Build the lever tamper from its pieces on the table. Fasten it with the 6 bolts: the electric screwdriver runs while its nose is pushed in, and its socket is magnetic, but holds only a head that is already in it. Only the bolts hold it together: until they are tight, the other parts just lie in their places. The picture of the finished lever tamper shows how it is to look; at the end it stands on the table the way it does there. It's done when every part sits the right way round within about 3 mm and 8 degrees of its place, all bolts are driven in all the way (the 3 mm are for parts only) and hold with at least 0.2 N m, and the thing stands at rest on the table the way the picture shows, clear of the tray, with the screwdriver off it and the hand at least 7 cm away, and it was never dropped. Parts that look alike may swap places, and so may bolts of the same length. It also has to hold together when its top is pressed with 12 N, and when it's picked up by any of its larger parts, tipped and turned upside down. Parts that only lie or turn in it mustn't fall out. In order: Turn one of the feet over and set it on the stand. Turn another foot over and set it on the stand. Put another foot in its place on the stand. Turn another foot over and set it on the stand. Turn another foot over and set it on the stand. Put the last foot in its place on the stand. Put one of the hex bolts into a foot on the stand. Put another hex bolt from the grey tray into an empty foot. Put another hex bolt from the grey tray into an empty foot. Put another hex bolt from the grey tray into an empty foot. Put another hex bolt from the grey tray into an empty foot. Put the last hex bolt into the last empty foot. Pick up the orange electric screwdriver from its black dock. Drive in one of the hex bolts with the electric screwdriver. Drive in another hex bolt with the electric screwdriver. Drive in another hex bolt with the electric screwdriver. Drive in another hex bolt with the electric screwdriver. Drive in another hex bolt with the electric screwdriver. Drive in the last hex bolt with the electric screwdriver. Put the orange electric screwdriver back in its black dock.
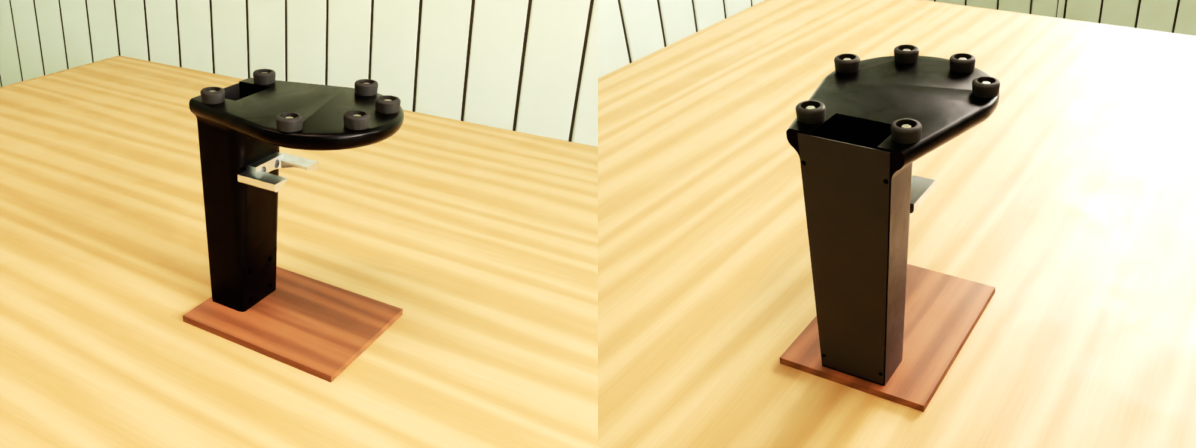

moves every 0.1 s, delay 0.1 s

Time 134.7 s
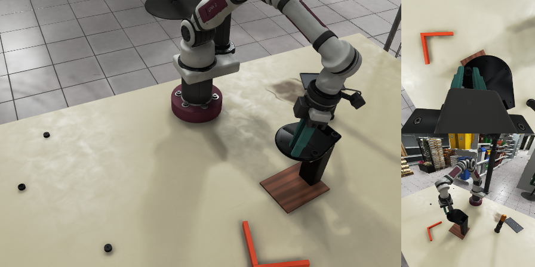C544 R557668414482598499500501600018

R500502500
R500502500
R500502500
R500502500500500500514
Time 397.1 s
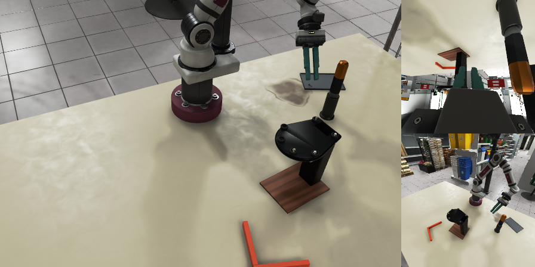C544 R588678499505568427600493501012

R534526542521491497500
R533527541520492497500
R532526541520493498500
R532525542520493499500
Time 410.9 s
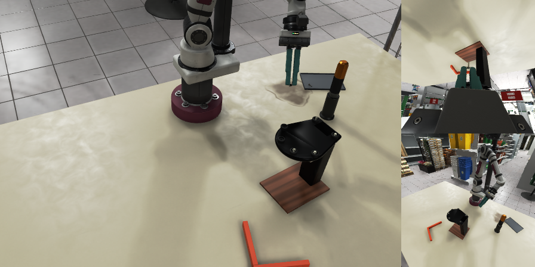C544 R563668474491571430599497484006

R490488456473509508500
R494486456474509508500
R496485460477508508500
R497486466481505507500
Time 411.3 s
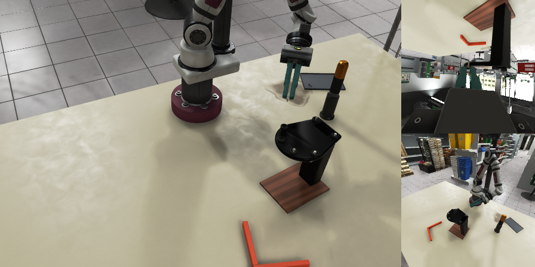C544 R560663454473539412596500470006

R498488475486503505500
R499492483490502503500
R500495490494501502500
hold
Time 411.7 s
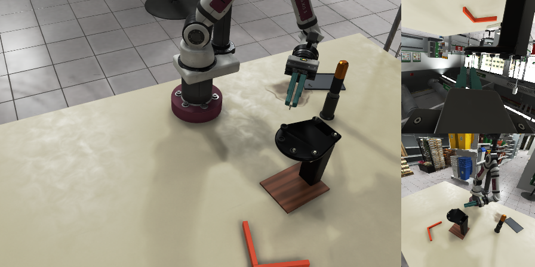C544 R559659445466521408594500465006

hold
R500500500
hold
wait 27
R499500498
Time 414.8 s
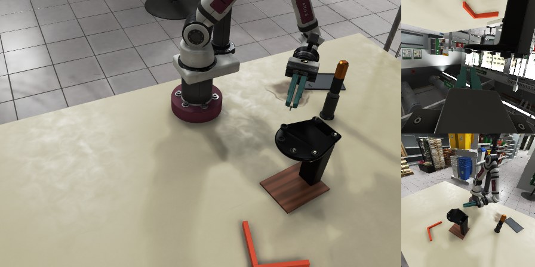C544 R559659444466520408594500465006

R497501493
R495502486
R492502479
R490501474
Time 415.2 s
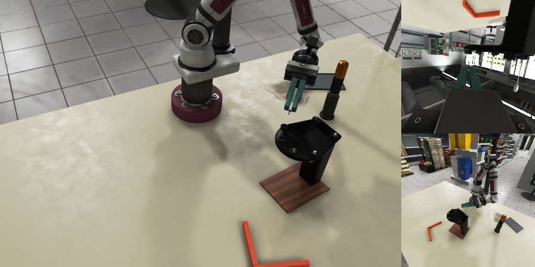C544 R557659438466520408594500465006

R489500472
R489500472
R490500474
R492501478
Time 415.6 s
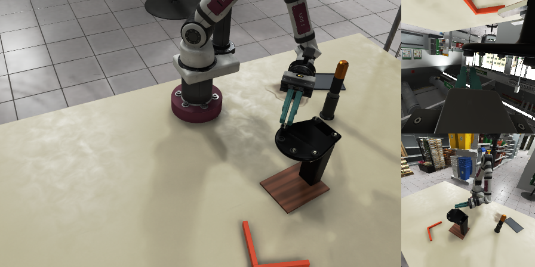C544 R552660426466520408594500465006

R495504487
R498507495
R500508499
R500506500
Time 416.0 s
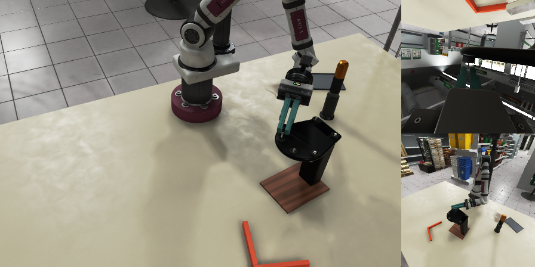C544 R551662423466520408594500465006

R500503500
R500502500
hold
R500501500
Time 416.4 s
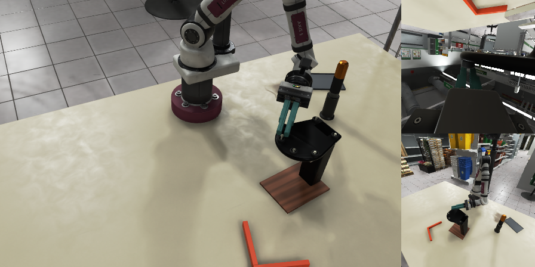C544 R551663423466520408594500465006

R501501500
R501501500
R500501500
R500501500
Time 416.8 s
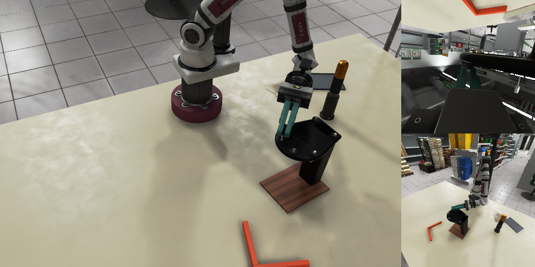C544 R551664423466520408594500465006

hold
R500501501
hold
R500500500
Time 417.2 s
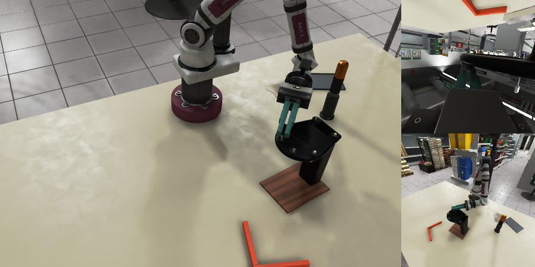C544 R551664423466520408594500465006

hold
hold
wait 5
R500501500
hold
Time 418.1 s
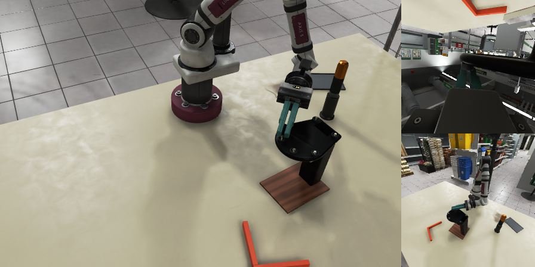C544 R551664423466520408594500465006

R500501500
R500501500
R501501500
R501501500
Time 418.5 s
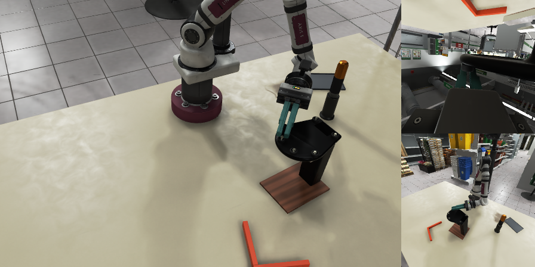C544 R551664423466520408594500465006

R500501500
R500502500
hold
R500501500
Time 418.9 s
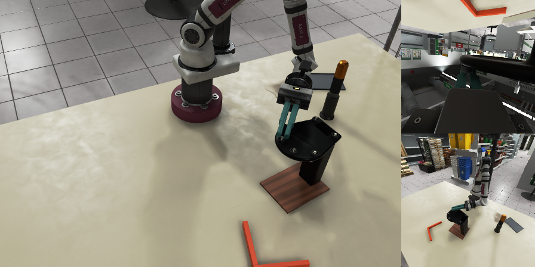C544 R551665423466520408594500465006

hold
hold
hold
hold
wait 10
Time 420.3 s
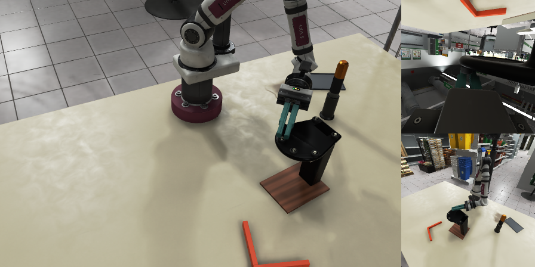C544 R551665423466520408594500465006

hold
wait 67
R500500500500500500515
R500500500500500500506
hold
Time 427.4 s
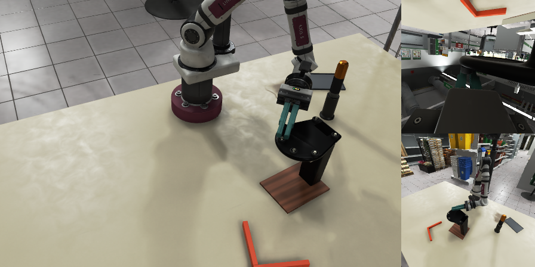C544 R551665423466520408594500465007

hold
hold
hold
R500499500
R499493500
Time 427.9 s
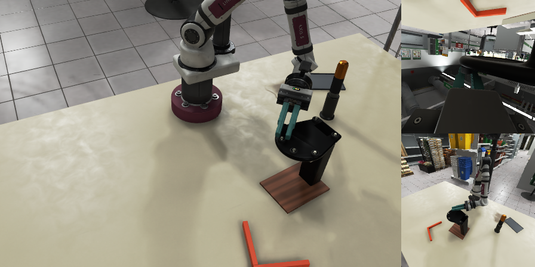C544 R551665423466520408594500465012

R499488503501502499500
R501486511504505498500
R502486522507508497500
R503485534511512495500
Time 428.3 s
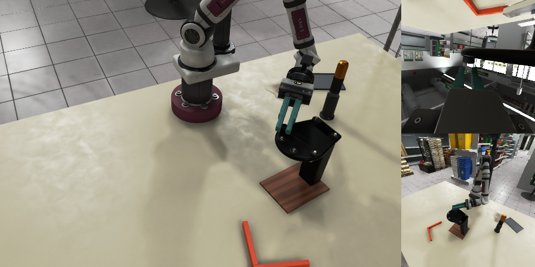C544 R551660426462524411592500461012

R503486543514515492500
R503489548516519490500
R503492551517521488500
R503497552517522486500
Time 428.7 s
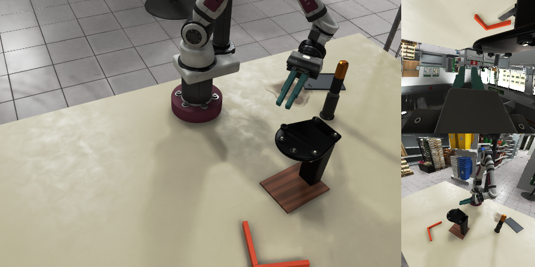C544 R552655442450544425583499444012

R504502552515523485500
R504509549514524485500
R506515546512524484500
R509520543510525483500
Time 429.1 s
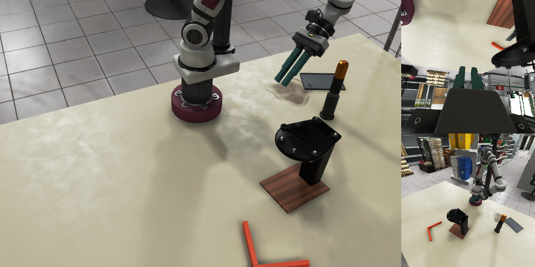C544 R554657467443572460557499418012

R513525541509525483500
R516529539508525482500
R519532537506526482500
R523536536504526483500
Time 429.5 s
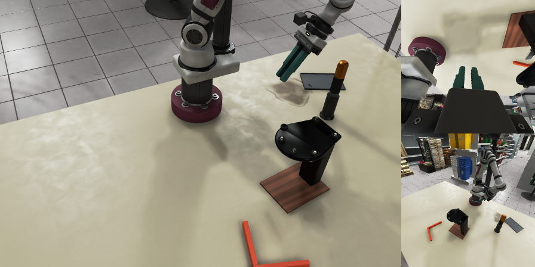C544 R559668484454588488524499403012

R526538535502526484500
R528537533501525485500
R529535531500524486500
R529533531499523487500
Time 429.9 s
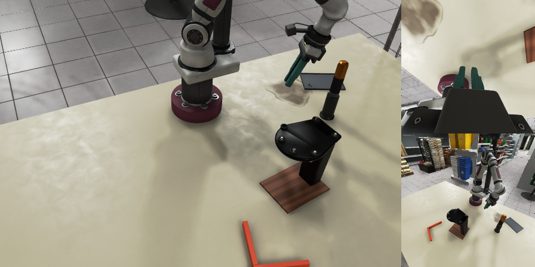C544 R570684499472596503488499401012

R529532531498522488500
R531531531497521490500
R533530532497520491500
R533527534498519492500
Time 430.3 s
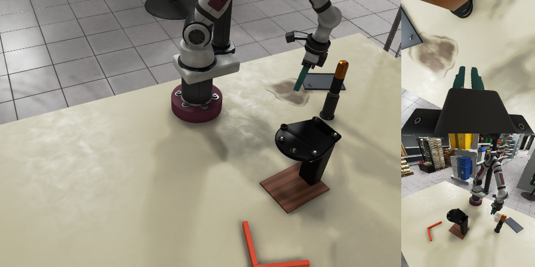C544 R583698513488599504457499410012

R534523535498519493500
R534521536498518494500
R531519536498517495500
R526515533498514496500
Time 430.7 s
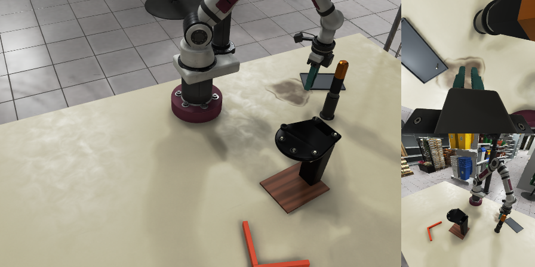C544 R596706526496600502437499422012

R520510528499511497500
R514506521500508497500
R509504513500505498500
hold
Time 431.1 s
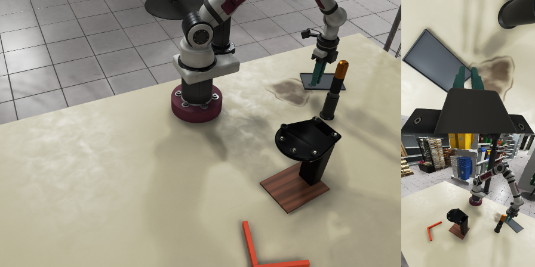C544 R605711539500600500424500435012

hold
hold
hold
hold
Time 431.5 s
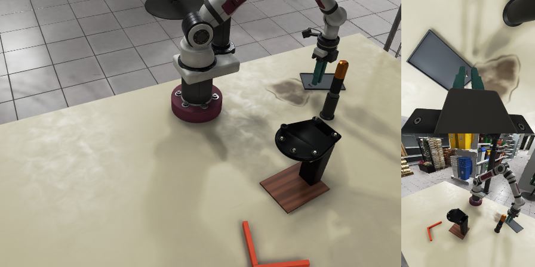C544 R605711540500600500423500436012

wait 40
R499501501
R497503505
R494506508
R493508509
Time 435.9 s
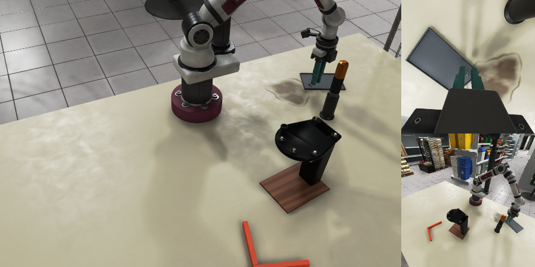C544 R604713541500600500423500436012

R494509508
R496508505
R498507502
R500505500
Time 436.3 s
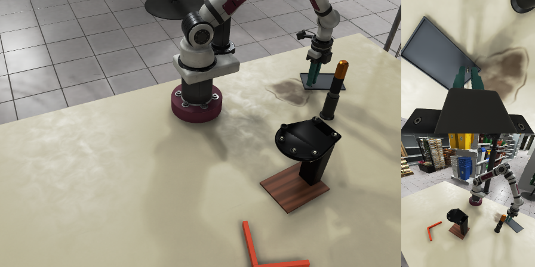C544 R602716544500600500423500436012

hold
R500501500
hold
R500501500
R500501500500500500494
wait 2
